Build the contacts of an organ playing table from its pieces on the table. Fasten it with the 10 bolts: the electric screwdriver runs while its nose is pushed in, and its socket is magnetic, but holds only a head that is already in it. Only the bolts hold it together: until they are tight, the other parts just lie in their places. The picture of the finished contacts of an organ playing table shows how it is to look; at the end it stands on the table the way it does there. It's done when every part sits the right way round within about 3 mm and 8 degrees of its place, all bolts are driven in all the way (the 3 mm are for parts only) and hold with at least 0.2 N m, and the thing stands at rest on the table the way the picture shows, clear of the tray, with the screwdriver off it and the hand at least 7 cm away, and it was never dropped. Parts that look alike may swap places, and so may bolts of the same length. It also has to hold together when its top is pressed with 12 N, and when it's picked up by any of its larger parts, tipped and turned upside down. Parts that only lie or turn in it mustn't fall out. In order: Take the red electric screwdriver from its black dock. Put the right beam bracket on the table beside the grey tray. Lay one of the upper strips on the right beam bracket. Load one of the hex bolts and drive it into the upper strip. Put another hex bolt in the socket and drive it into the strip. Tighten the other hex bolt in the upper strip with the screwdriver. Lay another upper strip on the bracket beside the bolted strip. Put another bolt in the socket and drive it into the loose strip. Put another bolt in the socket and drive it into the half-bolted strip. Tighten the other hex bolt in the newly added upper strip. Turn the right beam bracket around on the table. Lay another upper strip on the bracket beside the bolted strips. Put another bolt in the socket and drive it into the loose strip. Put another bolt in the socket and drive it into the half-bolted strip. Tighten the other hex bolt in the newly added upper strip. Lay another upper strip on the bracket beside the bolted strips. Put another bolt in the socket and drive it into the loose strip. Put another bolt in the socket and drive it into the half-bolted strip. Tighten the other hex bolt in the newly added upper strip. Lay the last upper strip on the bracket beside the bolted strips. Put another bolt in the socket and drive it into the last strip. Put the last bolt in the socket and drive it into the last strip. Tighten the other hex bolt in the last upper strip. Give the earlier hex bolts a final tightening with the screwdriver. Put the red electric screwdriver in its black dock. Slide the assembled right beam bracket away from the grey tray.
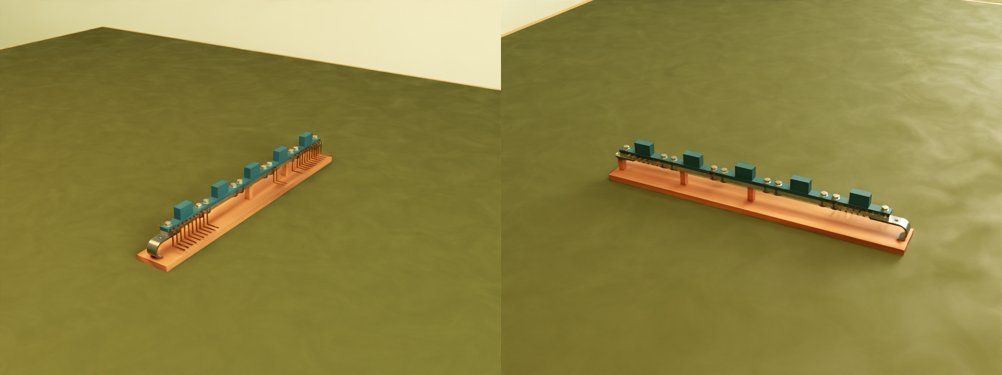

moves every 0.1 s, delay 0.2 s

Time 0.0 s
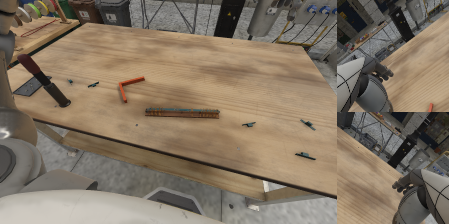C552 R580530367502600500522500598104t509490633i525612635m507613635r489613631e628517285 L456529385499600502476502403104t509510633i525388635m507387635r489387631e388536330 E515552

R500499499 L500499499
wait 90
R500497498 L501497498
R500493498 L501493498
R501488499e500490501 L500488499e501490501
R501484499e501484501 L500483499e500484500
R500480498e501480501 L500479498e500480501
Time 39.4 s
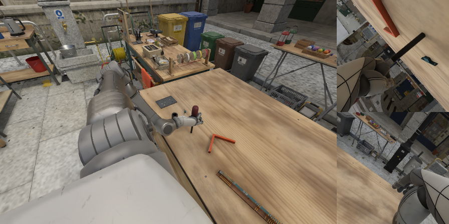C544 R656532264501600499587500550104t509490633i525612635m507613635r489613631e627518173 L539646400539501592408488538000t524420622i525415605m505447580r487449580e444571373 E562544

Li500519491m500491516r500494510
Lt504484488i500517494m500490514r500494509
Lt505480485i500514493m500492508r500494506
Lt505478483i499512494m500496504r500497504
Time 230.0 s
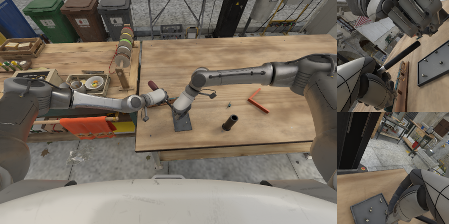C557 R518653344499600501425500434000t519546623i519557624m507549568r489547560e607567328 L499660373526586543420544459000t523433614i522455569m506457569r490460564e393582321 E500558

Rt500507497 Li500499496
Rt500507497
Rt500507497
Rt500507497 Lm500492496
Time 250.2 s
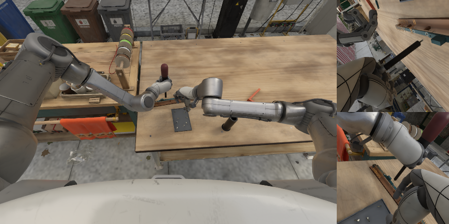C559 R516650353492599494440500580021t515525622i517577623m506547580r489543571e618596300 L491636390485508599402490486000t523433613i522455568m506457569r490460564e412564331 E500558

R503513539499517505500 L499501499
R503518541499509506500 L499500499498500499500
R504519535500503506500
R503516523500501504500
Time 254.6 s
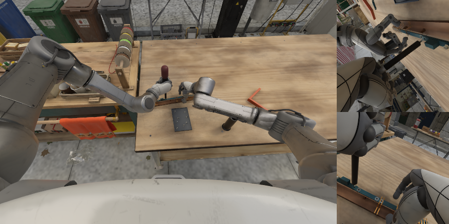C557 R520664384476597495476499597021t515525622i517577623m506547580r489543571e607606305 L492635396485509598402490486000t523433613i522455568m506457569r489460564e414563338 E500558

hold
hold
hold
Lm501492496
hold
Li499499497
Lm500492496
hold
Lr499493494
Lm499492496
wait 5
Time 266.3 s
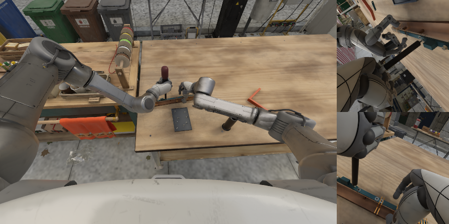C557 R520664384476597495476499597021t515525622i517577623m506547580r489543571e607606305 L492636396486508599401490487000t523433613i522455568m506457569r489460564e414563338 E500558

Lr499493493
hold
hold
hold
hold
Li499499497
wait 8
L499499498
hold
hold
L500499499
L500500499i500499498
hold
hold
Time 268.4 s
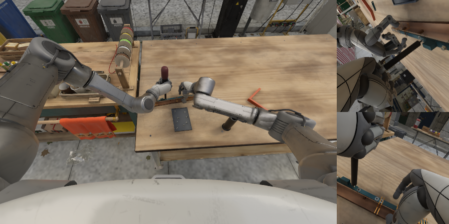C557 R520664384476597495476499597021t515525622i517577623m506547580r489543571e607606305 L492636396486508599401490487000t523433613i522455568m506457569r489460564e414564337 E500558

hold
hold
hold
Li500500497
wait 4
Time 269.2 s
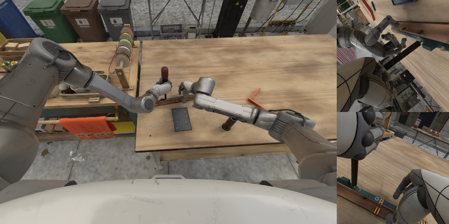C557 R520664384476597495476499597021t515525622i517577623m506547580r489543571e607606305 L492637396486508599401490487000t523433613i522455568m506457569r489460564e414564337 E500558

hold
hold
hold
hold
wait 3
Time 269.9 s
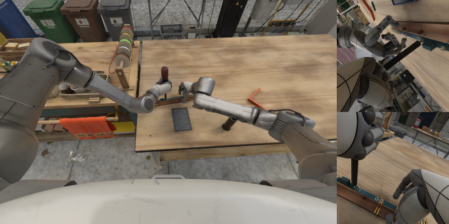C557 R520664384476597495476499597021t515525622i517577623m506547580r489543571e607606305 L492637396486508599401490487000t523433613i522455568m506457569r489460564e414564337 E500558

hold
Li500499497
hold
hold
hold
hold
hold
hold
hold
Li499499497
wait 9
Li500499497
hold
hold
hold
hold
hold
hold
hold
L500499499
L500500499
hold
hold
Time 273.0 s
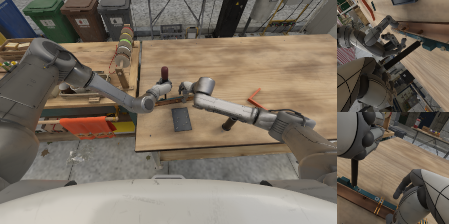C557 R520664384476597495476499597021t515525622i517577623m506547580r489543571e607606305 L492637396486508599401490487000t523433613i522455568m506457569r489460564e414564337 E500558

L500499498
L500500498
hold
hold
L499499499
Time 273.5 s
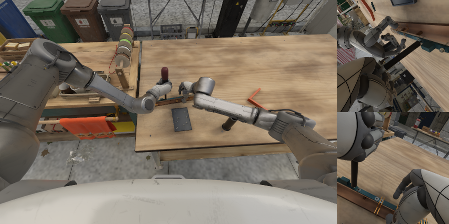C557 R520664384476597495476499597021t515525622i517577623m506547580r489543571e607606305 L492637396486508599401490487000t523433613i522455568m506457569r489460564e414565337 E500558

L499500499
hold
hold
hold
hold
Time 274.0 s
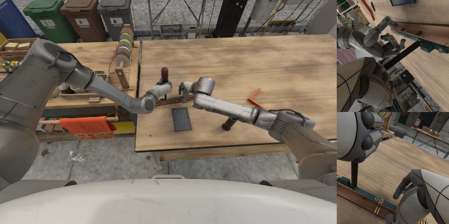C557 R520664384476597495476499597021t515525622i517577623m506547580r489543571e607606305 L492638396486509599401490487000t523433613i522455568m506457569r489460564e414565337 E500558

L500499499
hold
hold
hold
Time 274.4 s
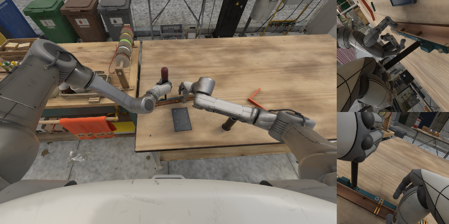C557 R520664384476597495476499597021t515525622i517577623m506547580r489543571e607606305 L492638396486509599401490487000t523433613i522455568m506457569r489460564e414565337 E500558

hold
Li500500497
hold
hold
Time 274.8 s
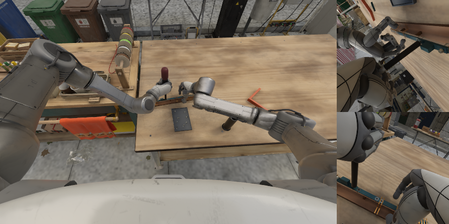C557 R520664384476597495476499597021t515525622i517577623m506547580r489543571e607606305 L492638396486509599401490487000t523433613i522455568m506457569r489460564e414565337 E500558

hold
hold
hold
hold
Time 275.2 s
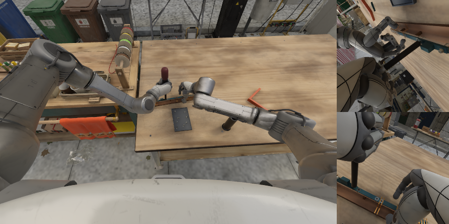C557 R520664384476597495476499597021t515525622i517577623m506547580r489543571e607606305 L492638396486509599401490487000t523433613i522455568m506457569r489460564e414565337 E500558

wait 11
Li500499498
hold
hold
hold
Li500499497
Lm501492496
hold
hold
Lm500492496
hold
hold
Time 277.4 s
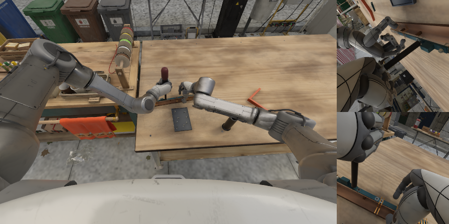C557 R520664385476597495476499597021t515525622i517577623m506547580r489543571e607606305 L492638396486509599401490487000t523433613i523455568m507457569r489460564e414565337 E500558

Li499499497m499492496
hold
hold
hold
hold
hold
hold
hold
Li500500497
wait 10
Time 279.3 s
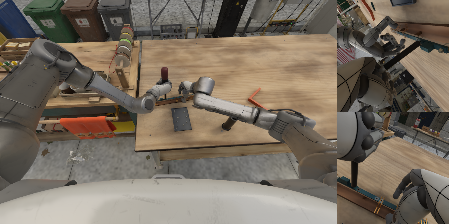C557 R520664384476597495476499597021t515525622i517577623m506547580r489543571e607606305 L492638396486509599401490487000t523433613i522455568m506457569r489460564e414565337 E500558

hold
Li500499497
hold
Lm501492495
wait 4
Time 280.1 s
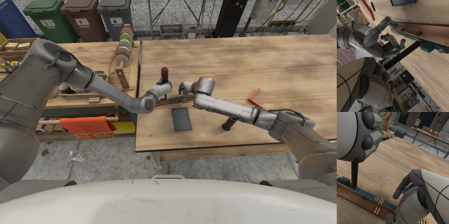C557 R520664384476597495476499597021t515525622i517577623m506547580r489543571e607606305 L492638396486509599401490487000t523433613i522455568m506457569r489460564e414565337 E500558

Lm499492496
hold
hold
hold
hold
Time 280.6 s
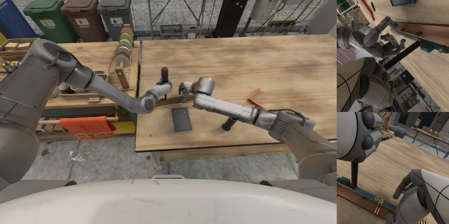C557 R520664384476597495476499597021t515525622i517577623m506547580r489543571e607606305 L492638396486509599401490487000t523433613i522455568m506457569r489460564e414565337 E500558

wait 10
Li499499497
hold
hold
L500500499r500493493
hold
L499501499
hold
L500502499i500499497
Lm501492496
hold
Lr499493493
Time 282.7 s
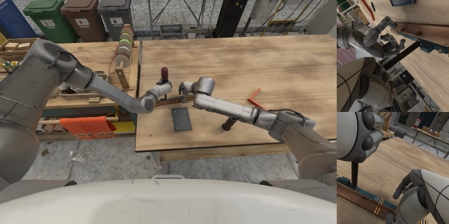C557 R520664385476597495476499597021t515525622i517577623m506547580r489543571e607606305 L492638396486509599401490487000t523433613i522455568m506457569r490460564e414565337 E500558

hold
L499502498
hold
Lm499492496
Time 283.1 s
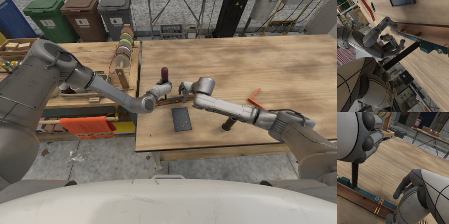C557 R520664385476597495476499597021t515525622i517577623m506547580r489543571e607606305 L492638396486510599401490487000t523433613i522455568m506457569r490460564e414565337 E500558

hold
hold
L500502499
hold
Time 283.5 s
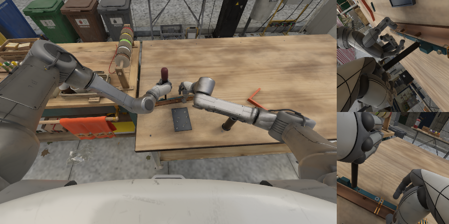C557 R520664385476597495476499597021t515525622i517577623m506547580r489543571e607606305 L492639396486510599401490487000t523433613i522455568m506457569r489460564e414565337 E500558

hold
Li500499497r499493494
hold
hold
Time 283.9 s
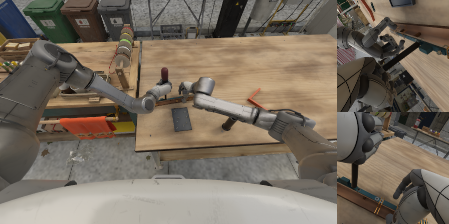C557 R520664385476597495476499597021t515525622i517577623m506547580r489543571e607606305 L492639396486510599401490487000t523433613i522455568m506457569r489460564e414565337 E500558

hold
hold
hold
hold
